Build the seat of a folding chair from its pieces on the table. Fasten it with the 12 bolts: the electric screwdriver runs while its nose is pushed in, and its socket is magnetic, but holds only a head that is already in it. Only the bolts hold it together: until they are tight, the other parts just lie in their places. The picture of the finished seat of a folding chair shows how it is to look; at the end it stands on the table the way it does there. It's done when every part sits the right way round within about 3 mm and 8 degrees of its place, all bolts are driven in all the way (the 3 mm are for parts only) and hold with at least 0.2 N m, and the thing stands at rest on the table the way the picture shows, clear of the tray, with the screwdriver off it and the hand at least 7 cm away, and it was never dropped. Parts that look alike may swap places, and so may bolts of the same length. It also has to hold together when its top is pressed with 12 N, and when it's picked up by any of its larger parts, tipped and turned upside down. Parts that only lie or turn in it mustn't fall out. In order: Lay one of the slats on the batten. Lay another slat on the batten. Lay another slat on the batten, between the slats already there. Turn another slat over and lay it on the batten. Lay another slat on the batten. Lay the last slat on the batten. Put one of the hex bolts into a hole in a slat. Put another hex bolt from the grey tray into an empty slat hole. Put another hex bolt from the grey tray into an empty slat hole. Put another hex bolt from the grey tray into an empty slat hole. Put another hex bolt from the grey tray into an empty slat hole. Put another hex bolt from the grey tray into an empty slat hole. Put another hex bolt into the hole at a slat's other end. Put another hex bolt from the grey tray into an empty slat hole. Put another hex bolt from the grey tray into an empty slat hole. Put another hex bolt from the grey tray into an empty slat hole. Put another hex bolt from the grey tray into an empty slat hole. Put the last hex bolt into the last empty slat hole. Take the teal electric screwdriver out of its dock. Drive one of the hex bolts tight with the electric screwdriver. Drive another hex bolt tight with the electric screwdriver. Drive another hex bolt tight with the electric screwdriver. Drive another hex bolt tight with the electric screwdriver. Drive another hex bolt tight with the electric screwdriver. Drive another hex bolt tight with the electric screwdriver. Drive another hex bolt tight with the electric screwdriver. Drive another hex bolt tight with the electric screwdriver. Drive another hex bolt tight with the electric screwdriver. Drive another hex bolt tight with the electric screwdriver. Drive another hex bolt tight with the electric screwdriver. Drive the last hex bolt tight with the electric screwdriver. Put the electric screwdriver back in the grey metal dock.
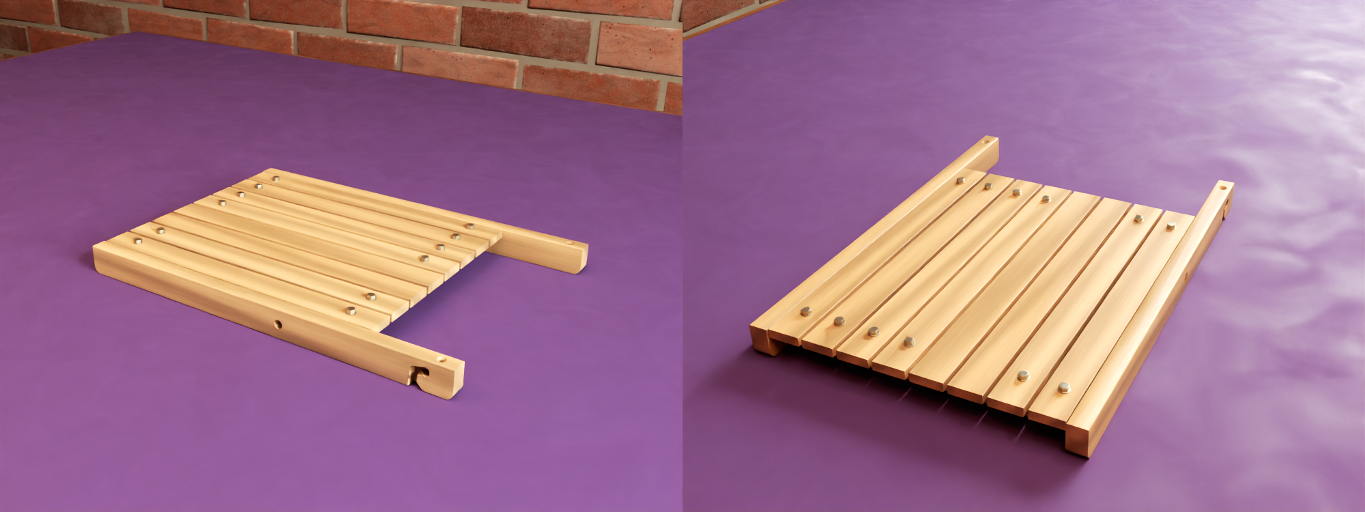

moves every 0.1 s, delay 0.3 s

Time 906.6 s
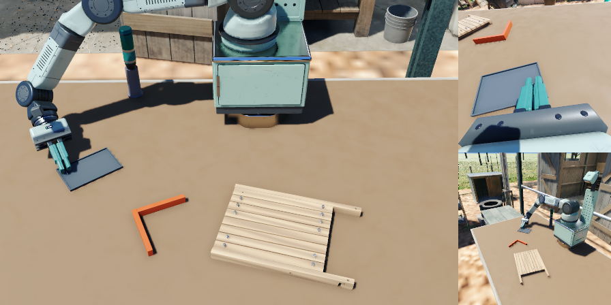C541 R391722485544548424414499449006e419636548

hold
R500502500501500500500
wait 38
R501501500
R501499500
R501495500
R501490500
R505486500501499501500
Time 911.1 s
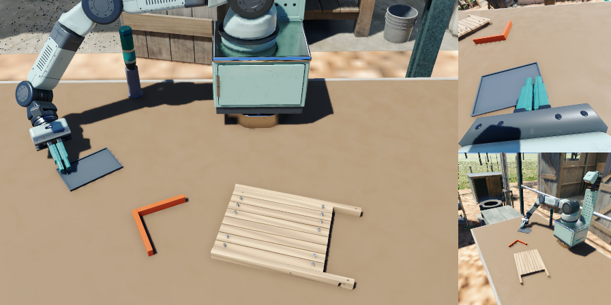C541 R391722485544549425414500449006e419636548

R510483498503497502500
R518481496505494503500
R526480495507491505500
R534481494509489507500
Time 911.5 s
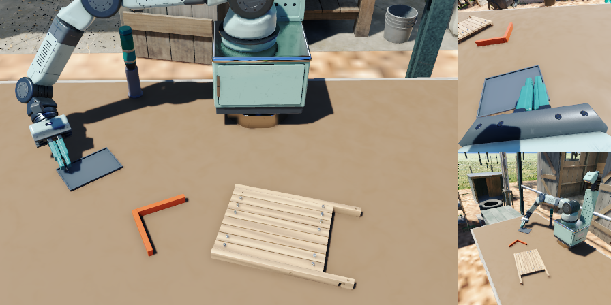C541 R392718485544549425414500449006e419630549

R539483492511487508500
R541486491511487509500e516454477
R542488491511487509500
R541491491510487510500
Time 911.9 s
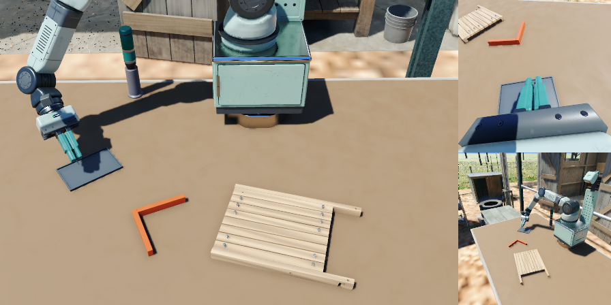C541 R403710482548560436421499439006e421613544

R540495491509486511500
R542497491509486511500
R541498491509487511500
R542498491508487512500
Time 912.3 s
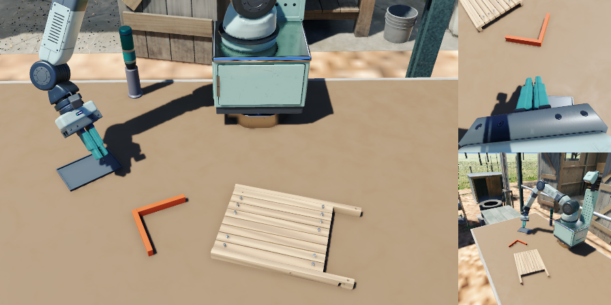C541 R421705479549576456434499425006e429594533

R544499490507487512500
R544500491507487513500
R544500492506487513500
R542500492505487513500
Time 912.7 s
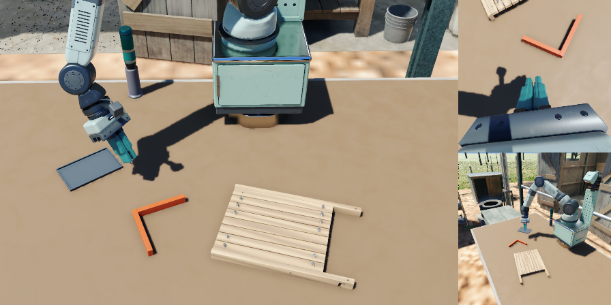C541 R439704475541588476451499413006e442582519

R543500492505487514500
R543500493504487514500
R544501494503487514500
R544502494502487514500
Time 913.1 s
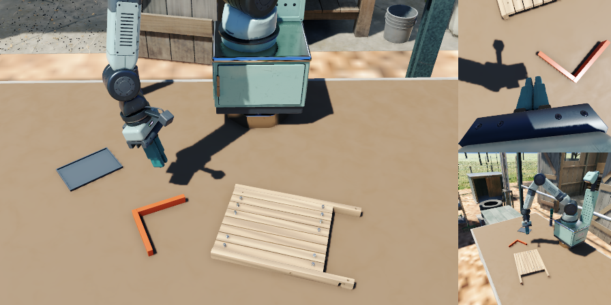C541 R458704471526596491469499405006e459573505

R542502494502487514500
R541503494501487514500
R543504494500486515500
R543504495500487514500
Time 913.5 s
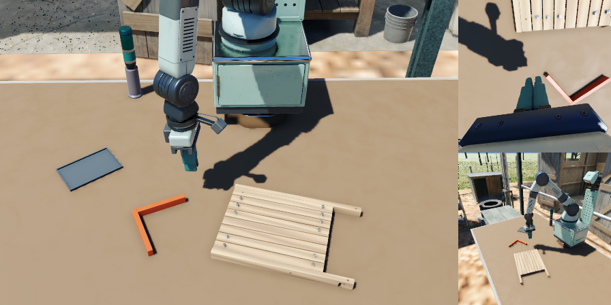C541 R477705468506600498489499401006e485569493

R541504494499488514500
R535506495499489512500
R528507496499491509500
R517507497499494505500
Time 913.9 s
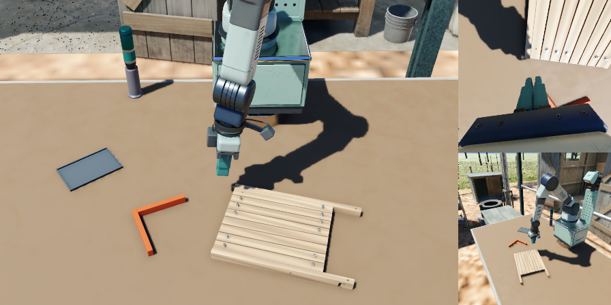C541 R495706466485599498508499400006e519570487

R509506498499497503500
R504504499
hold
hold
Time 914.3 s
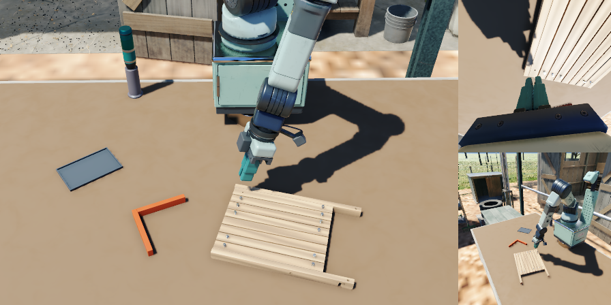C541 R507709464472596494521500402006e544577489

hold
hold
hold
hold
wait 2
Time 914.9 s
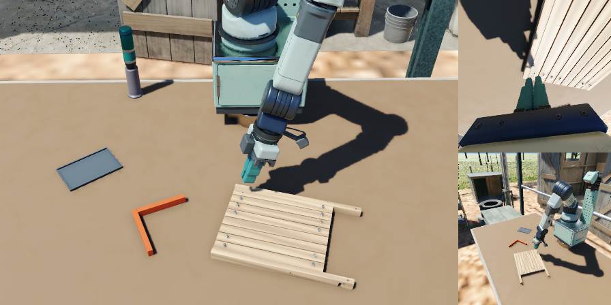C541 R508710464471596493522500402006e546578489

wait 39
R500502500
R499505500
R499508500
R500512500
R500514500
R499512500
R499508500
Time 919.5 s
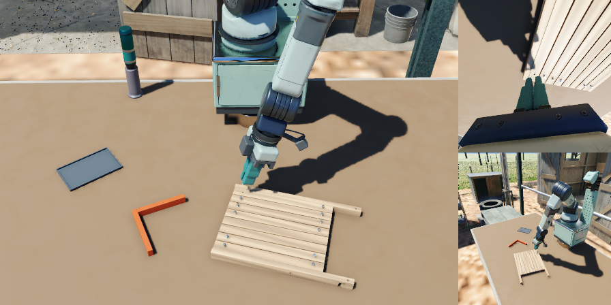C541 R508712464471596493522500402006e546579488

R500505500
R500503499
R500502499
R500502500
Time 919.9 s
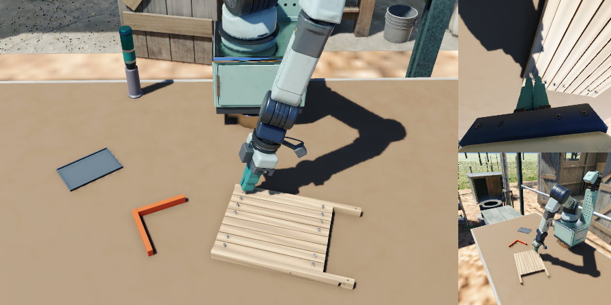C541 R508717464471596493522500402006e546584485

R500502500
R500502500
R501502500
R501502501
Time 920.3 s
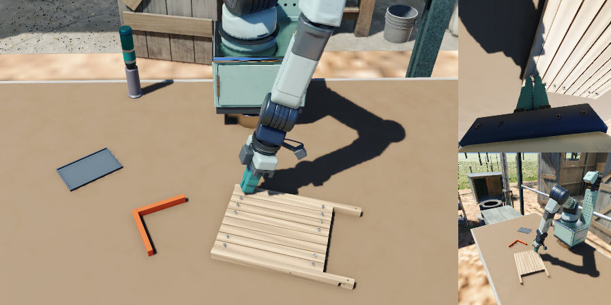C541 R508718464471596493522500402006e546585484

hold
R499502501
R498501500
R498500499
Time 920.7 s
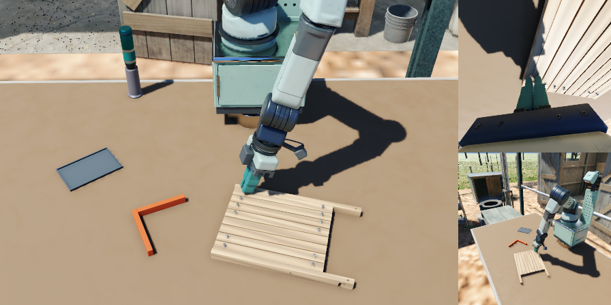C541 R508718464471595493522500402006e546585484

R499501499
hold
R501501500
hold
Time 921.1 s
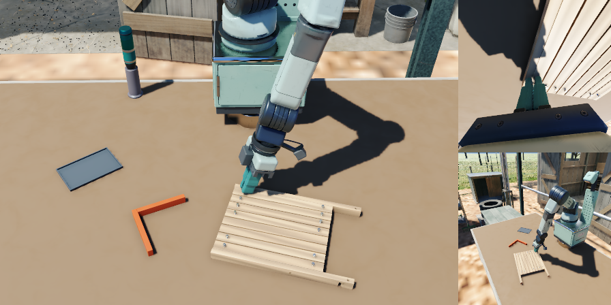C541 R508719464472596493522499402006e545585483

hold
hold
hold
hold
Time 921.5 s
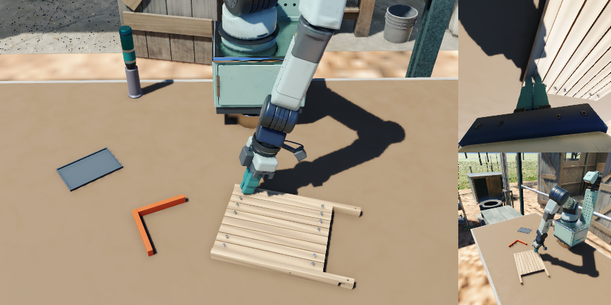C541 R508719464471596493522500402006e546586483

hold
hold
hold
hold
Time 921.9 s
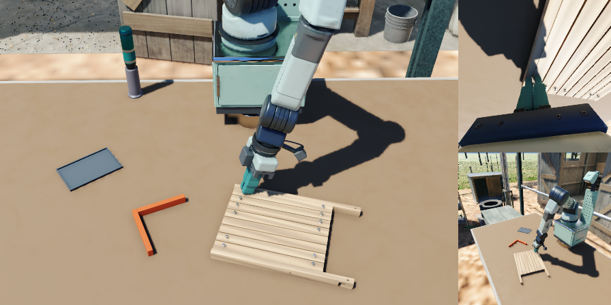C541 R508719464471596493522500402006e546586483

hold
hold
hold
hold
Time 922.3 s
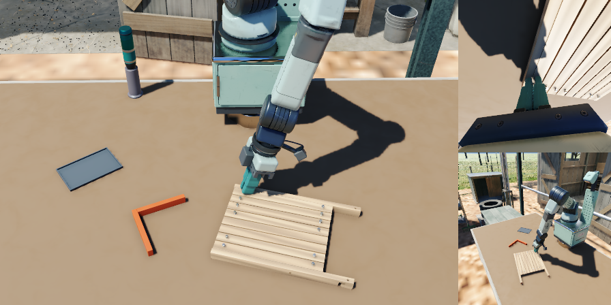C541 R508719464471596493522500402006e546586483

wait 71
R500500500500500500514
R500500500500500500507
hold
hold
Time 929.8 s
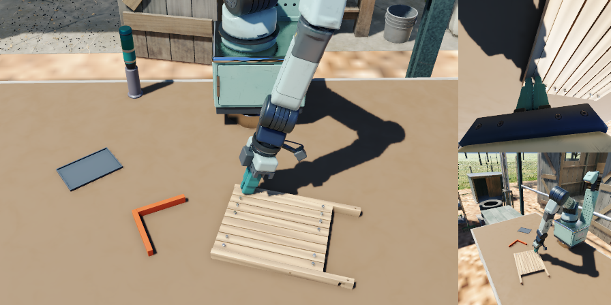C541 R508719464471596493522500402006e546586483

hold
hold
R500499500
R500498500
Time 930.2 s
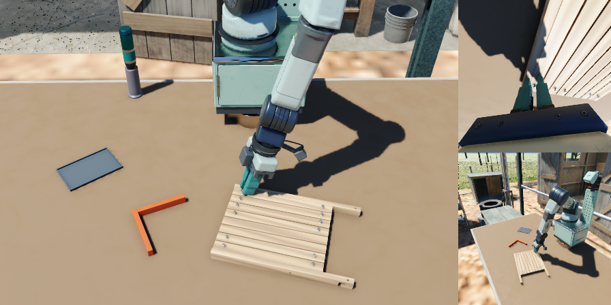C541 R508719464471596493522500402013e546586483

R500495500
R499491500
R498487500500500500540
R495480501500500500540
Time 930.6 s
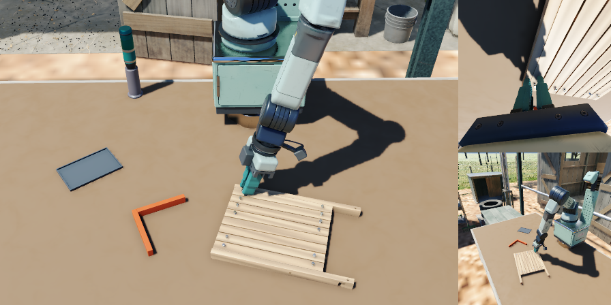C541 R508718464471596493522500402013e546585484

R490473502501501499540
R485467504501501499538
R480463505500501499500
R476461506500502499500
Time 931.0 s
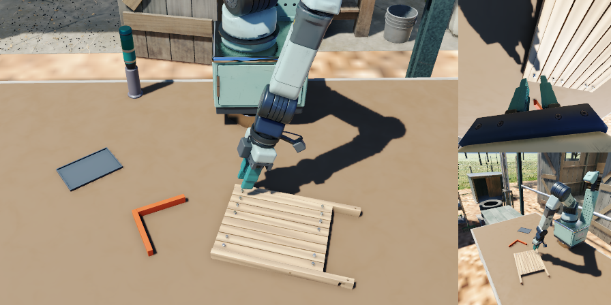C541 R506711464472596493522500402031e545580487

R474461505
R474461506500502499500
R475462509501502499500
R473462510501502499500e478474529
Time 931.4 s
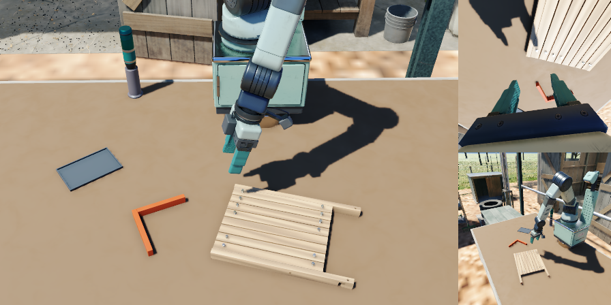C541 R497695466473596494520499402062e537567495

R473464509500502499500
R471465510500503499500
R471466511501503498500
R468468514501503498500
